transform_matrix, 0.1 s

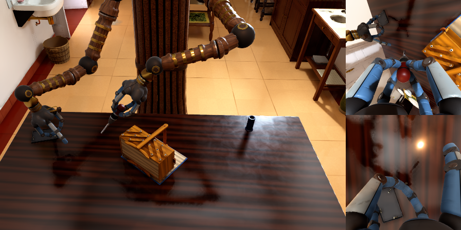R 598 -552 853, 2 34 -94, 67 -71 -24, 0, tips 0 -7 162, 131 0 169, 0 7 162, -132 0 169. L 660 -185 1078, 16 -62 -77, -62 54 -57, 28, tips 0 23 177, 22 0 177, 1 -24 178, -24 -1 178. Base. Camera 1720 48 1982, -75 2 -66, 1 100 2
right matrix: 0.745 0.667 0.023 0.598 0.621 -0.706 0.341 -0.552 0.244 -0.240 -0.940 0.853; gripper: 0.000; thumb: 0.000 -0.007 0.162; index: 0.131 0.000 0.169; middle: 0.000 0.007 0.162; ring: -0.132 0.000 0.169
left matrix: -0.769 -0.618 0.165 0.660 -0.569 0.544 -0.616 -0.185 0.291 -0.568 -0.770 1.078; gripper: 0.028; thumb: 0.000 0.023 0.177; index: 0.022 0.000 0.177; middle: 0.001 -0.024 0.178; ring: -0.024 -0.001 0.178
base: 0.000 0.000 0.000

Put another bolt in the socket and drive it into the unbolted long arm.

right matrix: 0.588 0.808 0.035 0.615 0.705 -0.533 0.469 -0.520 0.398 -0.251 -0.882 0.867; thumb: 0.000 -0.004 0.160; index: 0.137 0.000 0.165; middle: 0.000 0.003 0.159; ring: -0.137 0.000 0.165
left matrix: -0.761 -0.622 0.187 0.654 -0.546 0.456 -0.703 -0.196 0.351 -0.637 -0.687 1.070; gripper: 0.013; thumb: 0.002 -0.006 0.158; index: -0.015 0.001 0.150; middle: 0.000 0.019 0.147; ring: 0.013 -0.002 0.153
